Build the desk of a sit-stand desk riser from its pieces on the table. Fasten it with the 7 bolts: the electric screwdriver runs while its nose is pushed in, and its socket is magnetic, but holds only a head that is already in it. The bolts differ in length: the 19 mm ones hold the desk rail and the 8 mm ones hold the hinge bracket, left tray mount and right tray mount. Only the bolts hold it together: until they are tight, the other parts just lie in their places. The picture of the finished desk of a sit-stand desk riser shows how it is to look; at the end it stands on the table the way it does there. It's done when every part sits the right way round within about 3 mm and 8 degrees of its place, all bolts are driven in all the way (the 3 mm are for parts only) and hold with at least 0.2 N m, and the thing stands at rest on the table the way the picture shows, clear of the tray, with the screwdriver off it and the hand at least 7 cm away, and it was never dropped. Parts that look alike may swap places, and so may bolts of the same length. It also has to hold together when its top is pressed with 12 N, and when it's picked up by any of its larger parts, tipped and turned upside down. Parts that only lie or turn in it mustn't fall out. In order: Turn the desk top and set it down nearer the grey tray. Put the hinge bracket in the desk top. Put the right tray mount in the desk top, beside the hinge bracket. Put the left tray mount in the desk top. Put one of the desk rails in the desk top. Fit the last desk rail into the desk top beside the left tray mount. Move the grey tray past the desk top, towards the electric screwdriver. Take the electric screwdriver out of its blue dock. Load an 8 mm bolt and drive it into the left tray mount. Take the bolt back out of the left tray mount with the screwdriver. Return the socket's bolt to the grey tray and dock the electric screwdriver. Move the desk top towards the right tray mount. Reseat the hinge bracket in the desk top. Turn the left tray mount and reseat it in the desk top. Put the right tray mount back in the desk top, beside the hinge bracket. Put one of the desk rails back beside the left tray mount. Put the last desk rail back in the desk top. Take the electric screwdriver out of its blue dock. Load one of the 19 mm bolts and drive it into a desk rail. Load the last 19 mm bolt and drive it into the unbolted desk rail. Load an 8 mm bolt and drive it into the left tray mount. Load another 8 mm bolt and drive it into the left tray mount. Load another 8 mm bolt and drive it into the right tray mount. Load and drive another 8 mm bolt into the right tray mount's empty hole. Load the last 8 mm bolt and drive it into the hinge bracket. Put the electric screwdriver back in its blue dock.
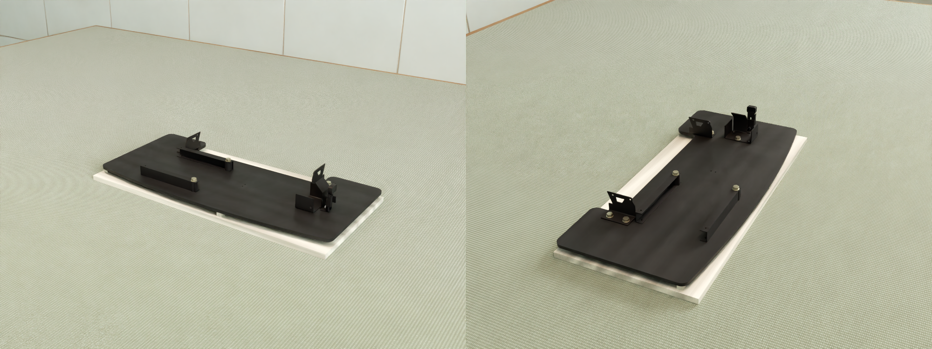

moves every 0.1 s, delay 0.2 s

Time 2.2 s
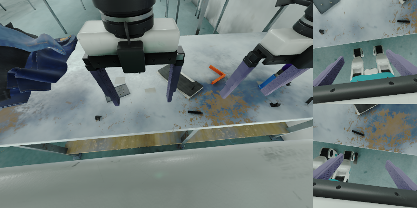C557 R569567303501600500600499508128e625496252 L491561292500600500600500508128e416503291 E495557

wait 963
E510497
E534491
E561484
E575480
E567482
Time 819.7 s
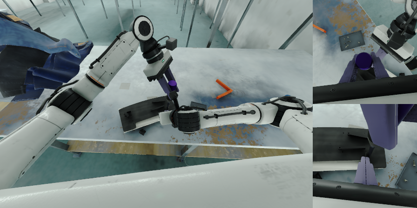C554 R514624326487579559598502519000e598570292 L520590327548585478455502411037e439563294 E494554

hold
hold
hold
hold
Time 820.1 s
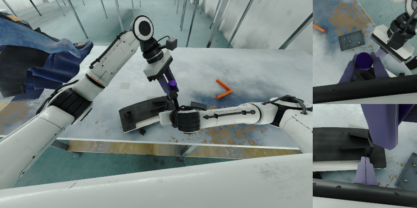C554 R514624326487580559598502519000e598570292 L520590327547585478455502411037e439563294 E494554

R505514495
R505515495
hold
hold
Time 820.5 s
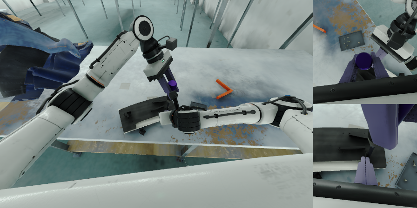C554 R514624326487580559598502519000e598570292 L520590327547585478455502411037e439563294 E494554

hold
hold
R505514495
R505515496
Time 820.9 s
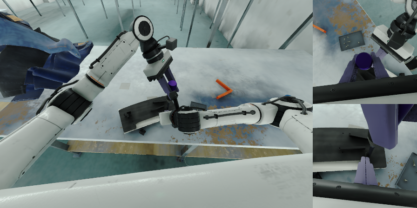C554 R514624326487579559598502519000e598570292 L520590327548585478456502410037e439563294 E494554

hold
hold
hold
hold
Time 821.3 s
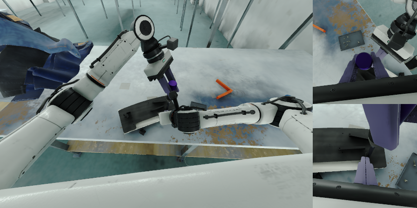C554 R514624326487580559598502519000e597570292 L520590327547586478455502411037e439563295 E494554

hold
hold
hold
hold
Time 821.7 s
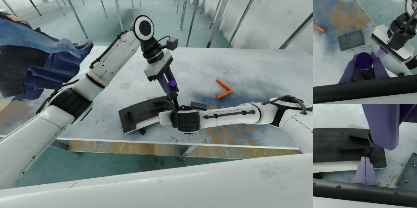C554 R514624326487580559598502519000e597570292 L520590327547586478455502411037e439563295 E494554

hold
hold
hold
hold
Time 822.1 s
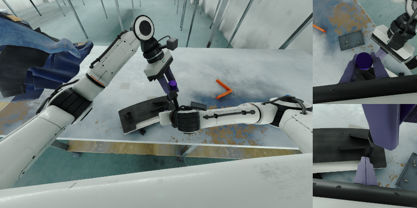C554 R514624326487580559598502519000e597570292 L520590327547586478455502411037e439563295 E494554

R505515495
hold
hold
hold
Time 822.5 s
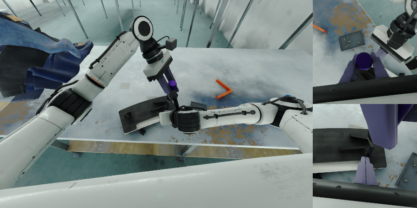C554 R514624326487579559598502519000e598570292 L520590327548585478455502411037e439563294 E494554

hold
hold
hold
hold
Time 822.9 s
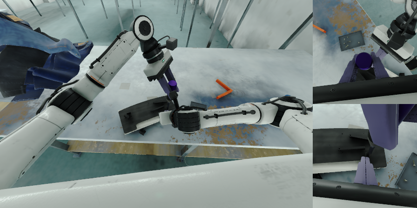C554 R514624326487580559598502519000e598570292 L520590327548585478455502411037e439563295 E494554

hold
hold
hold
hold
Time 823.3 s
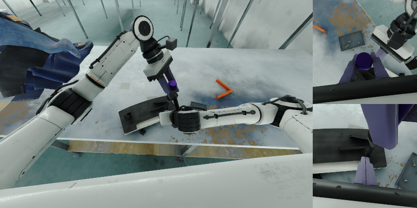C554 R514624326487579559598502519000e598570292 L520590327548585478455502411037e439563294 E494554

hold
hold
hold
hold
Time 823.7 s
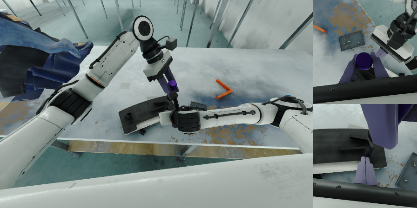C554 R514624326487579559598502519000e598570292 L520590327548585478455502411037e439563294 E494554

hold
hold
hold
hold
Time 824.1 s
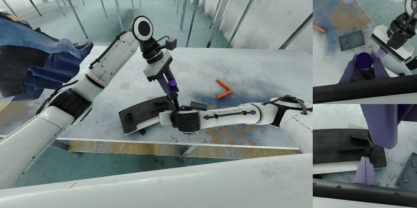C554 R514624326487579559598502519000e598570292 L520590327548585478455502410037e439563294 E494554

hold
hold
hold
hold
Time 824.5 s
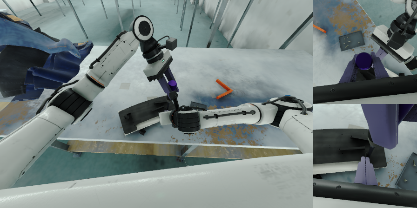C554 R514624326487579559598502519000e598570292 L520590327547585478455502411037e439563294 E494554

hold
hold
hold
hold
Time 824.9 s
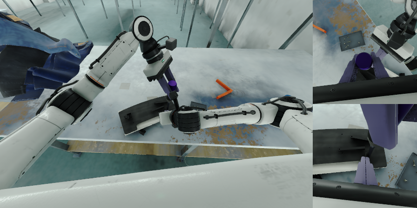C554 R514624326487579559598502519000e598570292 L520590327548585478456502410037e439563294 E494554

hold
hold
hold
hold
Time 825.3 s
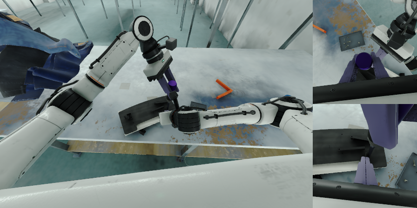C554 R514624326487579559598502519000e598570292 L520590327548585478455502410037e439563294 E494554

hold
hold
hold
hold
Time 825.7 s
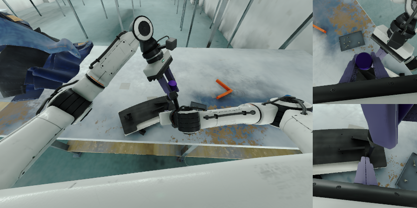C554 R514624326487579559598502519000e598570292 L520590327547585478455502411037e439563294 E494554

hold
hold
hold
hold
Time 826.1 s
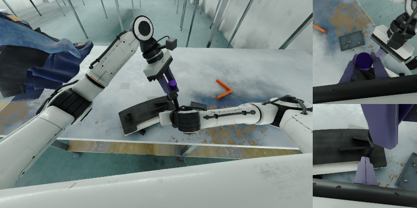C554 R514624326487579559598502519000e598570292 L520590327548585478455502411037e439563294 E494554

hold
hold
hold
hold
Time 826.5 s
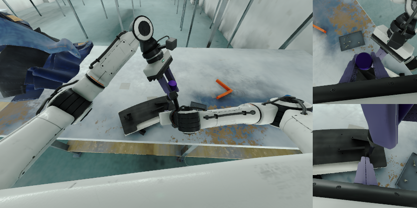C554 R514624326487579559598502519000e598570292 L520590327548585478455502410037e439563294 E494554

hold
hold
hold
hold
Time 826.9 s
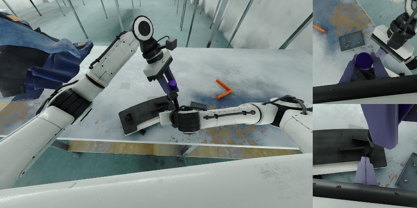C554 R514624326487579559598502519000e598570292 L520590327548585478455502411037e439563294 E494554

hold
hold
hold
hold
